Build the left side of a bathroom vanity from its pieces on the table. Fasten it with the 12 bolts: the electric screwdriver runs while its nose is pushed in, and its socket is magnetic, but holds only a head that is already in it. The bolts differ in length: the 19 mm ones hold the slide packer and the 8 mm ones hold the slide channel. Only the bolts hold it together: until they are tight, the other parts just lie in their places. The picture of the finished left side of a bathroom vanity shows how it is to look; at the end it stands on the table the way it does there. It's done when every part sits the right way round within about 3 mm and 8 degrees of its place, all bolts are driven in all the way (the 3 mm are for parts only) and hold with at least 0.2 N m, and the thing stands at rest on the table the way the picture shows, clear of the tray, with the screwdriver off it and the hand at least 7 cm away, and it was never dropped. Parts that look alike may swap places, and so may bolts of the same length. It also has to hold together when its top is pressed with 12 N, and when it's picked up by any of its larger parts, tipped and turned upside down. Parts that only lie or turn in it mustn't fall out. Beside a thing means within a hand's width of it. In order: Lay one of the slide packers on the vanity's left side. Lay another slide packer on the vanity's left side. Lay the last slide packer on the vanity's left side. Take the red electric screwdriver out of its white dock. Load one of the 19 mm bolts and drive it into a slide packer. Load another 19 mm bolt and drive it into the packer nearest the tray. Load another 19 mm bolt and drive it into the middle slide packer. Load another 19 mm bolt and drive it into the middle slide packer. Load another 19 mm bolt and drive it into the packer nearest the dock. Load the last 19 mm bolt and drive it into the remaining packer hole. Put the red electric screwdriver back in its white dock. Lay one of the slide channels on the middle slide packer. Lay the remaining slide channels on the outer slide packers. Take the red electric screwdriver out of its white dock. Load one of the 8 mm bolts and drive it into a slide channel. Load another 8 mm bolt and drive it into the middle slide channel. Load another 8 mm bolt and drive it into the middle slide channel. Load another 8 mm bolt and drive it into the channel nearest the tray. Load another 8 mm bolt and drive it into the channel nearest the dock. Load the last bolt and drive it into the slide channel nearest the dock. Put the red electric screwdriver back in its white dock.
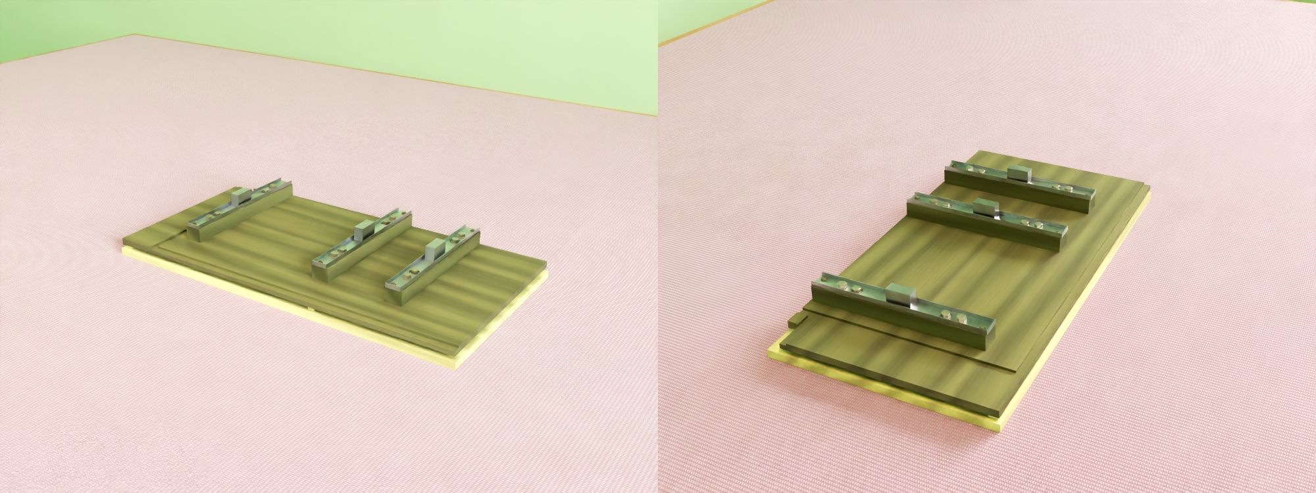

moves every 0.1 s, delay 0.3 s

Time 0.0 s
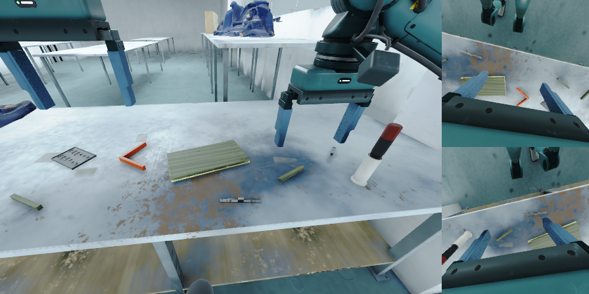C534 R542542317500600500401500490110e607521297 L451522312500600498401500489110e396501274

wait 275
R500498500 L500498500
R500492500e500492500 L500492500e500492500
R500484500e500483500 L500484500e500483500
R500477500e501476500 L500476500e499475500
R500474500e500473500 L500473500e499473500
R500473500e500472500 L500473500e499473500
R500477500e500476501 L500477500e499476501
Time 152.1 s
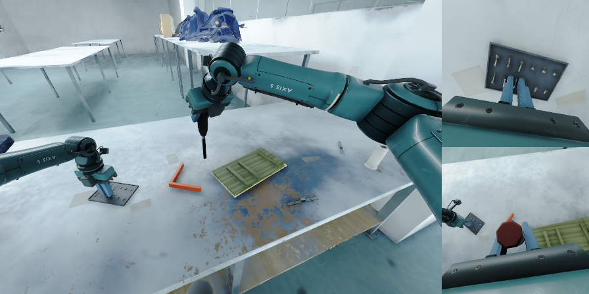C534 R484554370463576553582500557030e573526315 L394626354500600500599500486010e390546282

hold
hold
hold
hold
hold
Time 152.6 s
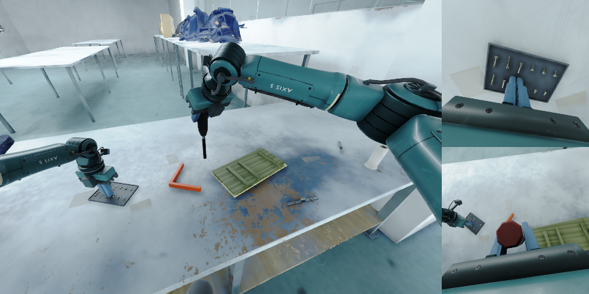C534 R484554370463576553582500557030e573526315 L394626354500600500599500486002e390547283

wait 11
L500500500
L500493500
L502484500500499499500
L511473500500494494500
L523469501500489488500
L535474503500484483500
L544484505499480478500
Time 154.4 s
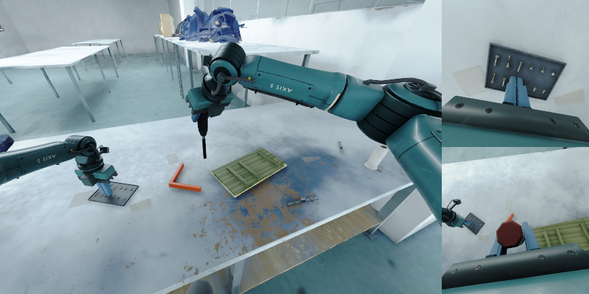C534 R484554370463576553582501557030e573526315 L394624354501600500599499486002e390545282

L548491505497477476500
L547492504495476475500
L548492504493476475500
L547492505492477475500
L548492506489478475500
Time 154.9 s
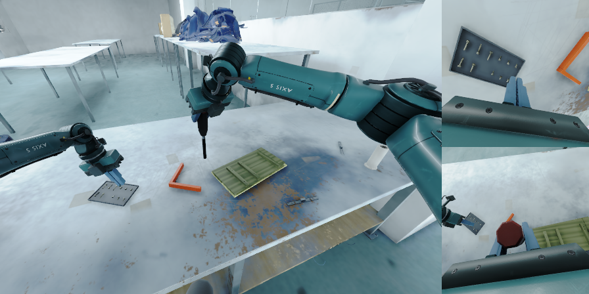C534 R484554370463576553582501557030e573526315 L412613356531595504594469516002e388545281

L547492506486479475500
L547492505485479476500
L546491505484479476500
L545490504482480476500
L545490504480482475500
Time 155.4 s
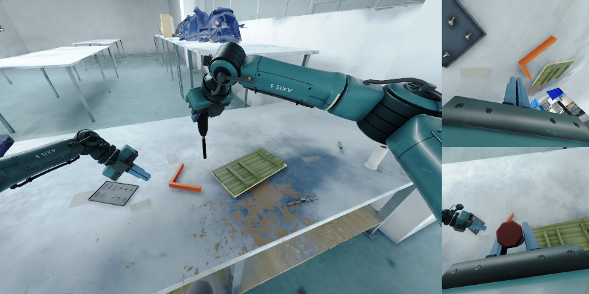C534 R484554370463576553582500557030e573526315 L437608358567574509557441557002e389552281

L545490505479483475500
L544490505478484476500
L543490505476485476500
L542490505476486476500
L538491505479489479500
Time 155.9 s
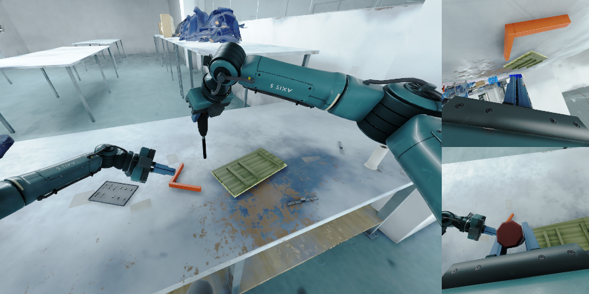C534 R484554370463576553582500557030e573526315 L461603361589543517507453588002e393561282

L532492504482491483500
L524491504488494489500
L516492503495497494500
L511492502
L506495502
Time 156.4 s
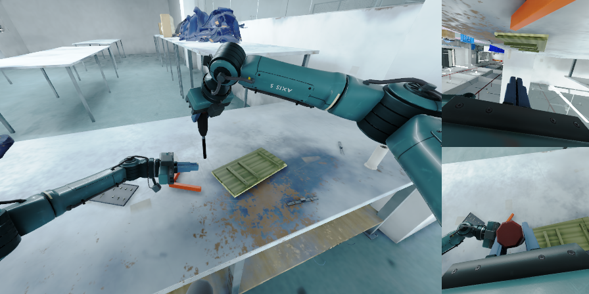C534 R484554370463576553582500557030e573526315 L482598364595515526475495597002e400570284

hold
L501499500
hold
hold
hold
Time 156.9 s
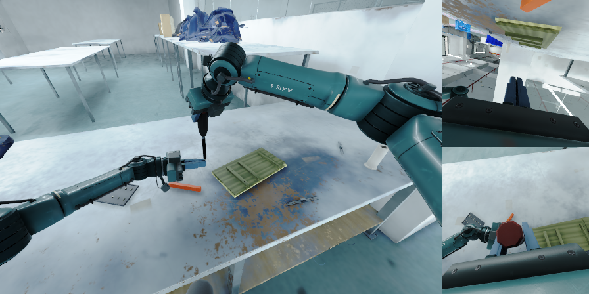C534 R484554370463576553582500557030e573526315 L487595365595511528472501596002e402571285

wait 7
L500500500
hold
hold
L500500500499500500504
L500498500
L500496501500500500500
L500495501
L500493500
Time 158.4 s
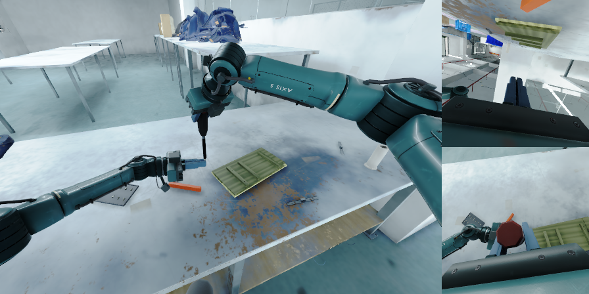C534 R484554370463576553582500557030e573526315 L487595365595512528472501596002e402571285

L500490500
L500488500
hold
L500493500
L500497500500500499490
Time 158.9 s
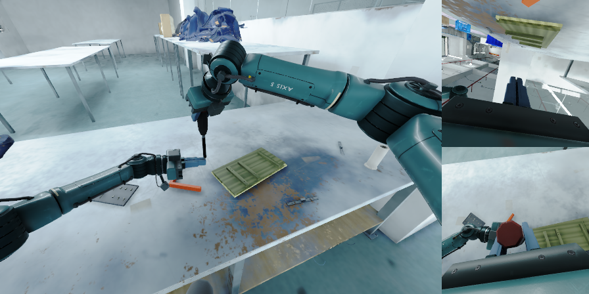C534 R484553370463576553582501557030e573526315 L487593365595512528472501596002e401569285

hold
hold
L501498500501500499504
L501500500
L501502500
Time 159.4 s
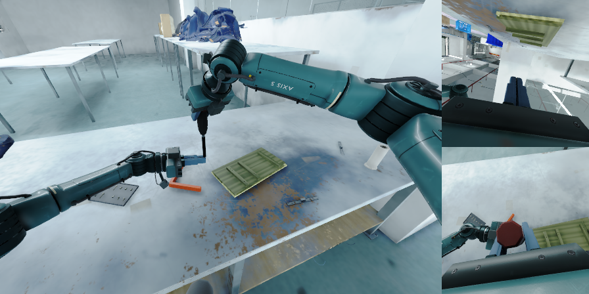C534 R484553370462576553582501557030e573526315 L487592365595512527472501596002e401568285

L500502499500500499504
L500501499
hold
hold
hold
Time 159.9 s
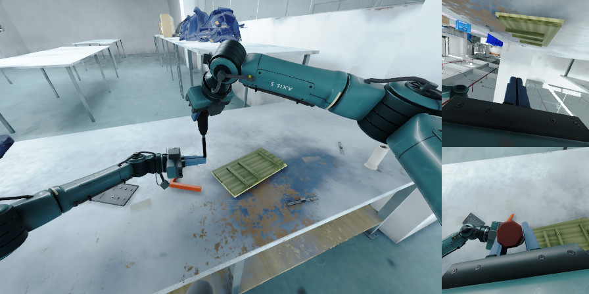C534 R484553370463576553582500557030e573526315 L487592365595512528472501596002e401569285

hold
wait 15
L500499500500500500515
L500500500500500500508
L500502500
hold
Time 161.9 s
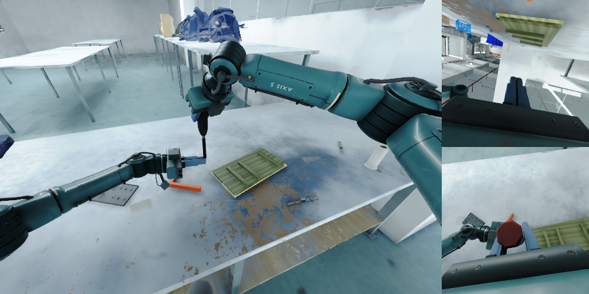C534 R484553370463576553582501557030e573526315 L487593365595512528472501596002e401569285

R501501501 L498501499
R506503504 L490502497
R513508508 L480504496503501502500
R523515514 L468508495511504508500
R529519518 L460512494519508515500e486487494
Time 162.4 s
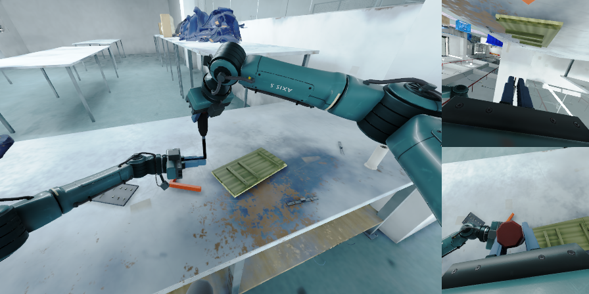C534 R484554370463576553582501557029e573526315 L486593365595512527472501596009e401570285

R534523521 L455514496528512522500
R535524523 L454514498533515526500
R533524521 L452516498532517528500
R529522518 L449516498530519529500
R521519512 L449514498527520529500
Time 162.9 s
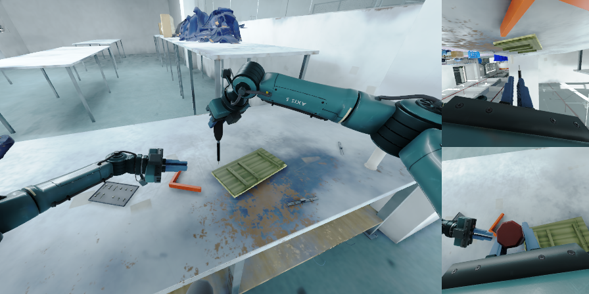C534 R498564379463576553582500557030e582532313 L468599363594527521489465593009e395566282

R514517508 L449513499526521529500
R507515504 L451513499523522529500
R503513502 L450513499520523530500
R501509500 L450512499516524530500
R501505500 L448512498513525531500
